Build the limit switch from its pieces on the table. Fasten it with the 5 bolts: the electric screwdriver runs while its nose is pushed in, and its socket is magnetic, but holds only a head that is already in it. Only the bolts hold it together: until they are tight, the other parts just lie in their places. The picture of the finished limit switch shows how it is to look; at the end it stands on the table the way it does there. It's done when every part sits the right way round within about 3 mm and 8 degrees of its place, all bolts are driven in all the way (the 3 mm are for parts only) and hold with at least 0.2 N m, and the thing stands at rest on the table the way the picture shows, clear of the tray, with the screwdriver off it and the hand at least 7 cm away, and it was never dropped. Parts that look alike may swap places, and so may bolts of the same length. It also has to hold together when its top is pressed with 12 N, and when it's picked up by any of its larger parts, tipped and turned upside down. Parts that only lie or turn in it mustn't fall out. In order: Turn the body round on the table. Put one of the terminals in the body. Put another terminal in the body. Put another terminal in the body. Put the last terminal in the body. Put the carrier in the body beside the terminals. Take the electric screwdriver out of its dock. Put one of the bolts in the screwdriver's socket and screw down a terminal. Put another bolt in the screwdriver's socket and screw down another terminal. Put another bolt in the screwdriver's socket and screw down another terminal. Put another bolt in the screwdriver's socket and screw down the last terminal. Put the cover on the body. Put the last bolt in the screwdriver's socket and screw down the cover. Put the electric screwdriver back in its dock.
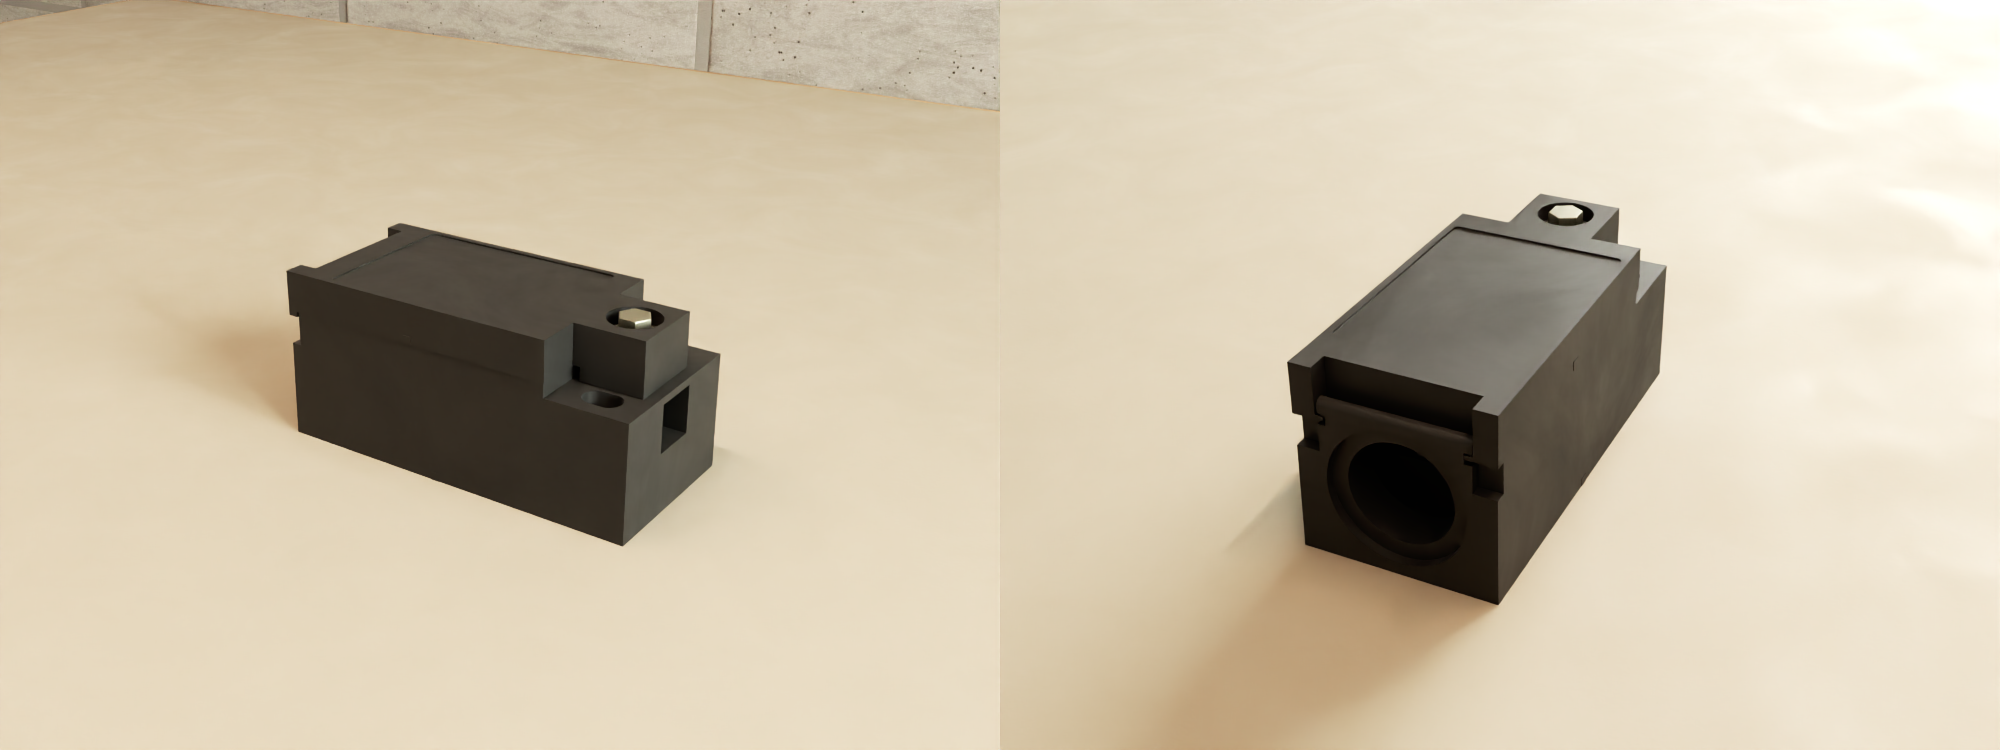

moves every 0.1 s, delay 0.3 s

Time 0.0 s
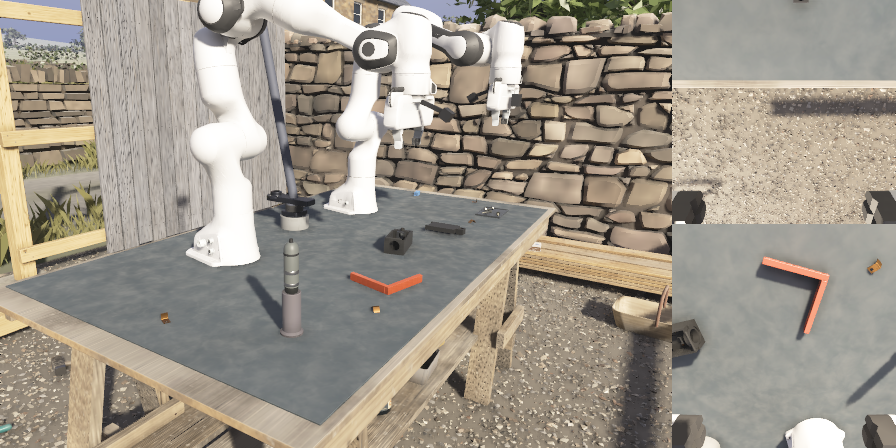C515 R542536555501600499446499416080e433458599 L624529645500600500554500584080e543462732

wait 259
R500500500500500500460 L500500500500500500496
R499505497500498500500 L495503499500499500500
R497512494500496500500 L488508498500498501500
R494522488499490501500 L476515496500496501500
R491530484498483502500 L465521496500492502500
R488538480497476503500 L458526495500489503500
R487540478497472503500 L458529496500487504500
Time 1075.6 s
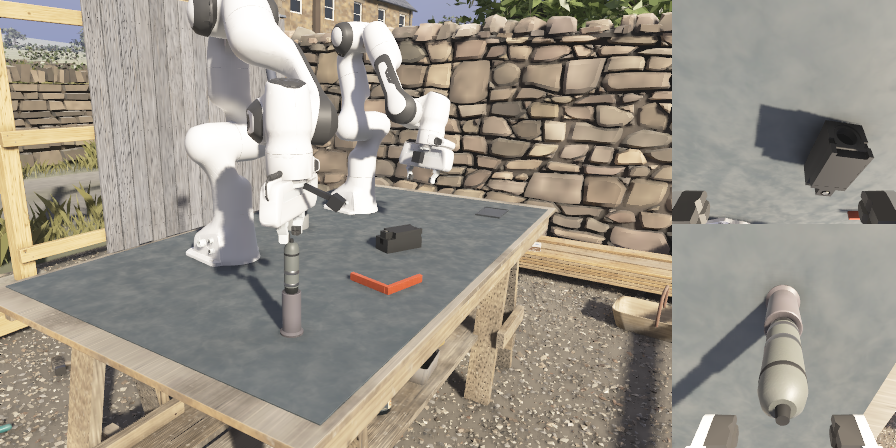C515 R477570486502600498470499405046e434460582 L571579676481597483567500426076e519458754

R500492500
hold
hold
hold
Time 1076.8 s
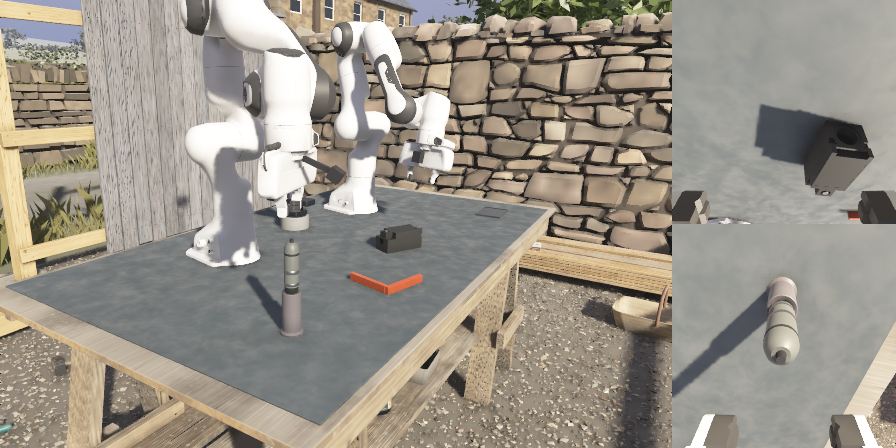C515 R477560486502600498469499405046e431459585 L571579676481597483567500426076e519458754

hold
hold
hold
hold
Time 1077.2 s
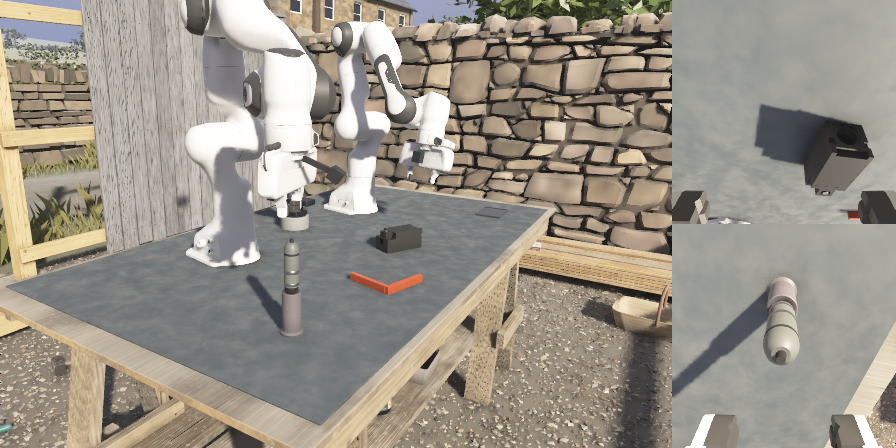C515 R477560486502600498469499405046e431459585 L571579676481597483567500426076e519458754

done
